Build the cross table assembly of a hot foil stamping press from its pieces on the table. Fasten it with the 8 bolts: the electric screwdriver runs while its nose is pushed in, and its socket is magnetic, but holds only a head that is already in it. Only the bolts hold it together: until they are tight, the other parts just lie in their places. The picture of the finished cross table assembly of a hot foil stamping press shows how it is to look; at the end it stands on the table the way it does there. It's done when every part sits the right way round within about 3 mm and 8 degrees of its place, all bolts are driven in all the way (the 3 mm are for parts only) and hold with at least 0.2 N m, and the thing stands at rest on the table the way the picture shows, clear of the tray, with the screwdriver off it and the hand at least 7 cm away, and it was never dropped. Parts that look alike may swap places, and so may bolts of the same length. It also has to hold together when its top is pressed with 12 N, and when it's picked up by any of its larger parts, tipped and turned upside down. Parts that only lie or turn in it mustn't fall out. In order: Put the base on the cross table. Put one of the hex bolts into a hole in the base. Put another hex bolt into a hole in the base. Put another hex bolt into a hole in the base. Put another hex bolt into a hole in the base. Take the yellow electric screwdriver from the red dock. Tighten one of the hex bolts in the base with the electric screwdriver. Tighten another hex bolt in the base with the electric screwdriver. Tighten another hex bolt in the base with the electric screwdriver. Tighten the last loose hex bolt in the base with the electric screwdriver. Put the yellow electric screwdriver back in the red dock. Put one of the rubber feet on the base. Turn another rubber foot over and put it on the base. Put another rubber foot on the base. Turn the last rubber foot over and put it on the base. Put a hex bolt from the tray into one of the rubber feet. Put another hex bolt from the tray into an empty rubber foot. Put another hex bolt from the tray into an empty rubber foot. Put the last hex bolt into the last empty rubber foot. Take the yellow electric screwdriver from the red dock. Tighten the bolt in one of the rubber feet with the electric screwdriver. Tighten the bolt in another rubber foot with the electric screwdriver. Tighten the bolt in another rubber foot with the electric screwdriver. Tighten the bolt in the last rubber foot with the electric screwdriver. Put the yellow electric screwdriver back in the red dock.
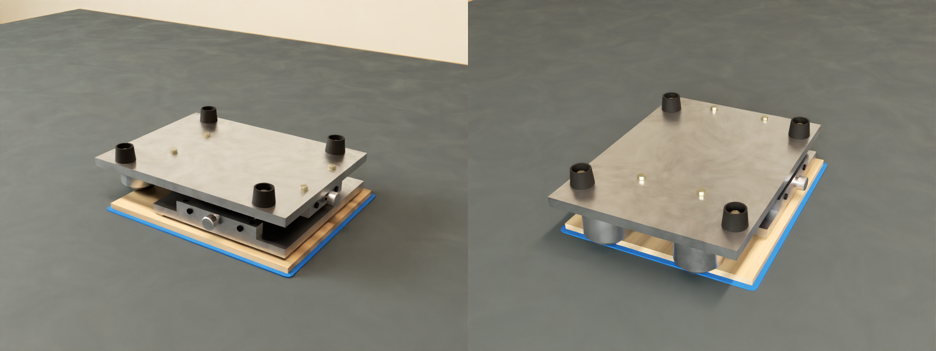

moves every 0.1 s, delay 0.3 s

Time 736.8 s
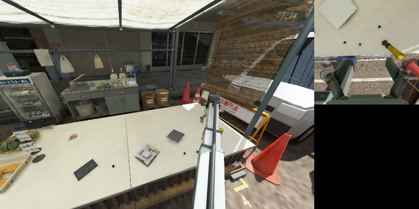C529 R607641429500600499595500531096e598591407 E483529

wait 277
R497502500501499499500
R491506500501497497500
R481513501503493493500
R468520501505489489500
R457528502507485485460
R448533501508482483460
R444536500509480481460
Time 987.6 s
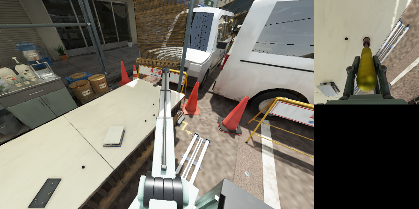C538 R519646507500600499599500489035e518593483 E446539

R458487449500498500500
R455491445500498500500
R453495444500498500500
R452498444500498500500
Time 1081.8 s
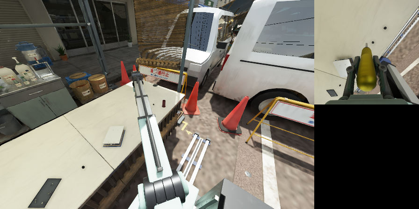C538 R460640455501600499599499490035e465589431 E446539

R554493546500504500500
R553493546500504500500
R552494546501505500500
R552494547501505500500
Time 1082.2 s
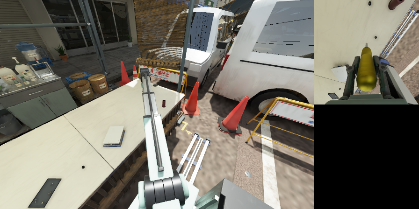C538 R476638470501600499599499485035e480587446 E446539

R553495547501505499500
R553497547500504499500
R553499546500504500500
R553502546500504500500
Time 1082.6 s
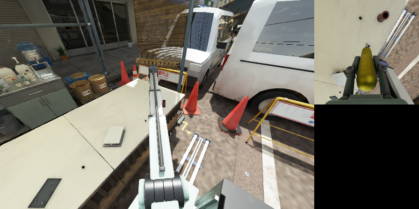C538 R494637486501600499598499479035e494586460 E446539

R550505544500504500500
R546510539500504500500
R537513531500503500500
R526513521
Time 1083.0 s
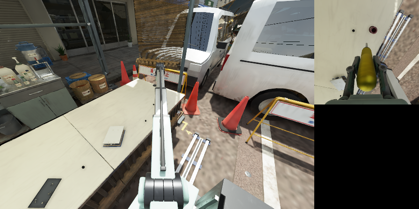C538 R509637499500600499597499476035e509586475 E446539

R515510512501502499500
R507506505
hold
R500500500500500500500
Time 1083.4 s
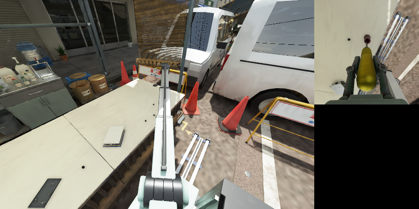C538 R519642508501600499596499473035e517589483 E446539

R500499500
hold
hold
hold
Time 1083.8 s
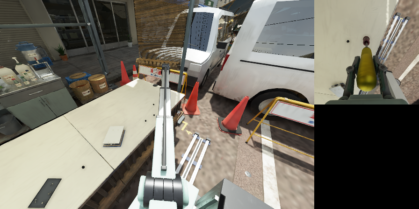C538 R519643508501600499596499472035e518590483 E446539

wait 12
R500500500
R500503500
R499509500
R499517501
R499526501
R499533501
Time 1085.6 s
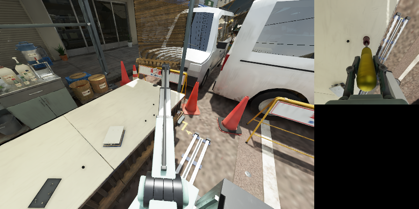C538 R519643508501600499596499472035e518591484 E446539

R500535500
R500535499
R500531499
R500525499
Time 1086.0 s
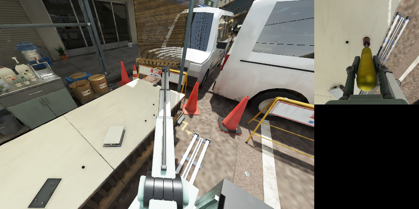C538 R519652508501600499596499472035e517600484 E446539

R500518500
R500512500
R500506500
R500503500
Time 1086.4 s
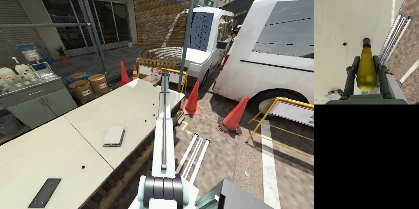C538 R519662508501600499596499472035e517608484 E446539

hold
hold
hold
hold
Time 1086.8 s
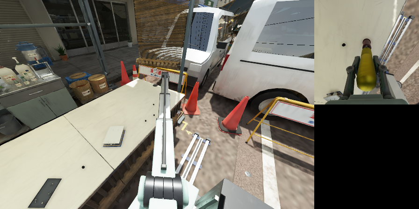C538 R519665508501600499596499472035e517610484 E446539

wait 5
R500499500
R501501500
R501502500
R501504500
R500505500
R500505500
R500505500
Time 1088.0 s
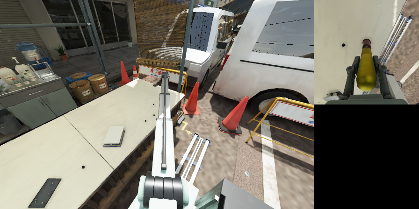C538 R519666508501600499596499472035e518611484 E446539

R501505500
R501504500
R501503500500500500514
R500503500500500500510
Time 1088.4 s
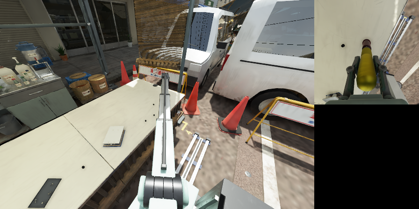C538 R519668509501600499596499472035e518613484 E446539

hold
hold
R500500500501500500519
hold
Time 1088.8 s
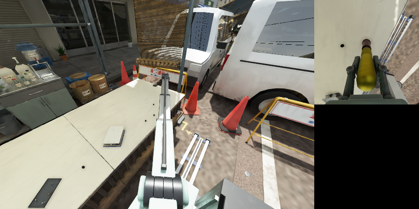C539 R522675509501600498596499472045e520620484 E446539

hold
R500500500500500500500
hold
hold
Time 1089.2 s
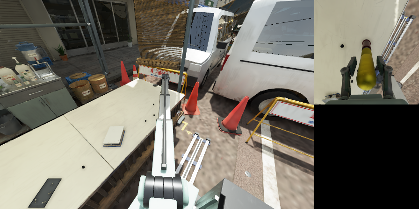C539 R522675509501600499596499472064e520620484 E446539

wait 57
R499500496
R497499491
R494498482
R492496474500500500465
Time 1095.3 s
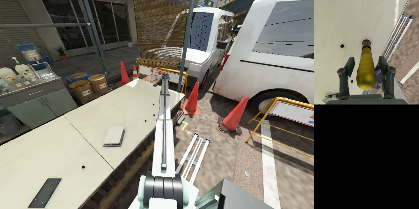C539 R522675509501600499596499472065e520620484 E446539

R488495466
R483494461
R473495463
R463498468
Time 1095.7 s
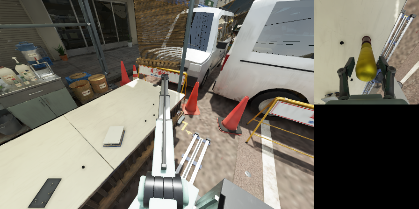C539 R520674502501600499596499472047e518619477 E446539

R453508481
R447519495
R447531510
R450539522
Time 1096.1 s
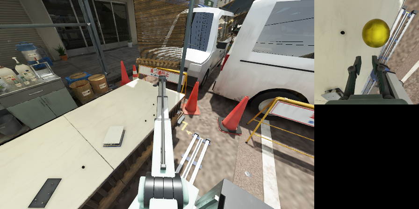C539 R510673491501600499596499472030e509619467 E446539

R457545530
R465549536
R474550540
R482551543500500501500
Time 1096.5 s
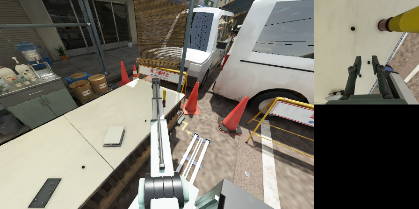C539 R494684496501600499596499472030e495628471 E446539

R491548541
R498544536
R501534526
R502524516
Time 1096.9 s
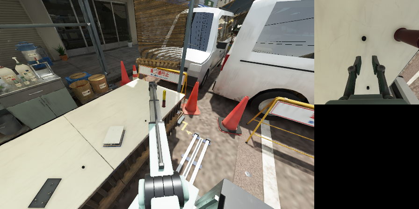C538 R484694509500600499596499472030e487636484 E446539

R501514508
R501507503
hold
hold
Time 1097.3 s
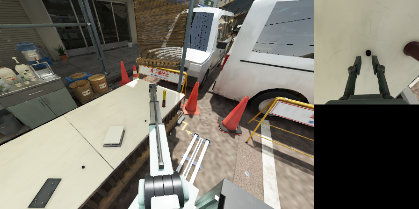C538 R485703515500600499596500472030e487644491 E446539

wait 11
R502502501
R503505501
R504509502
R504512502
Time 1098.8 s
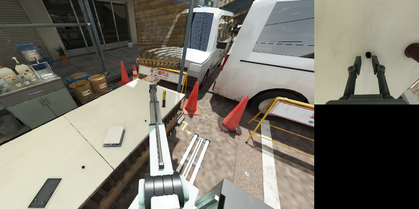C539 R487710516500600499596500472030e490651491 E446539

R504513502
R503512501
R502509501
hold
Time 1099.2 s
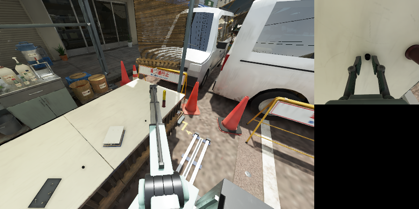C539 R488713516500600499596500472030e491654492 E446539

hold
R500501500500500500483
hold
hold
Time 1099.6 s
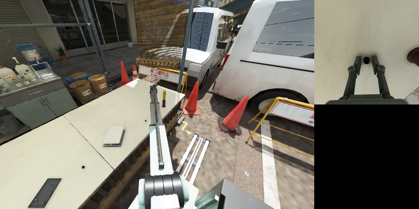C539 R489715517500600499596500472030e491656492 E446539

hold
hold
hold
hold
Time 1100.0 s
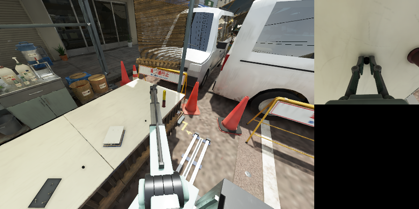C539 R489715517500600499596500472016e491656492 E446539

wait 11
R500499500
R500495500
R498488497
R494478492
R488472483500501500500
R480469472500502500500
R473472461
R467477452500502500500
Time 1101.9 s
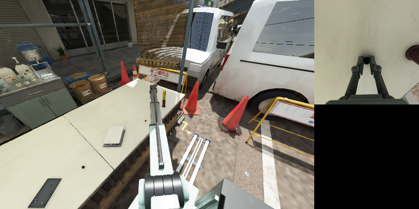C539 R488710515500600499596500472016e490651490 E446539

R463481448500502500500
R461484446500503500500
R459486446499503500500
R459488446499503500500
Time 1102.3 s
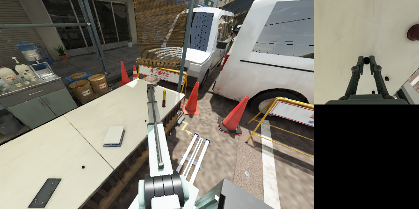C539 R477701499500600499595500469016e482644477 E446539

R459489445499503500500
R460491445
R459492445500502500500
R459492445500503500500
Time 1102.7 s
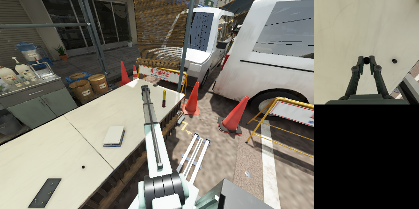C539 R466698484500600499594499467016e470640460 E446539

R459492444
R459492443500503501500
R461493442
R461495442500503501500
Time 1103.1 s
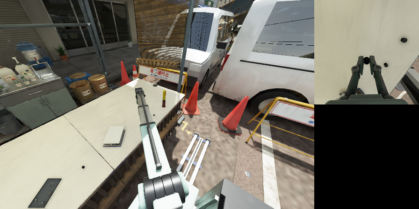C539 R451695465501600499593499464016e459638443 E446539

R460497442
R459498443499503500500
R458498444499503500500
R458498445
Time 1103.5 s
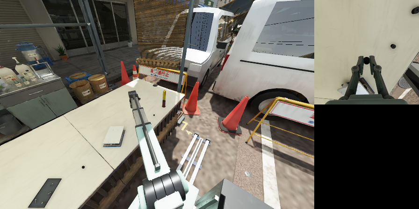C539 R440693449500600499592500461016e449636425 E446539

R459500445500503500500
R461503445
R464508448500503500500
R470514455
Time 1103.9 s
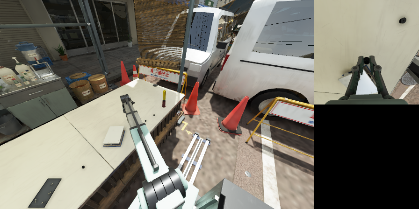C539 R427693431500600499591499459016e438636409 E446539

R477517466
R485517478
R492513488
R497508495
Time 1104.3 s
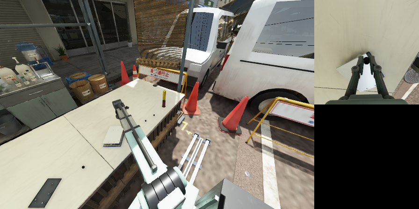C539 R417696416501600499590499457016e430639395 E446539

hold
hold
hold
hold
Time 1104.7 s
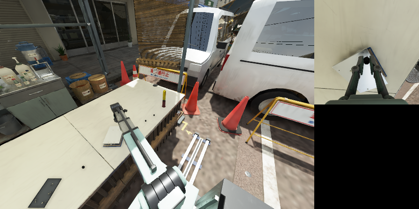C539 R415700413500600499590499456016e429641393 E446539

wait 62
R500501500
R500504499500501501500
R500508499
R500510498499500502500
R500509499
R500506499
hold
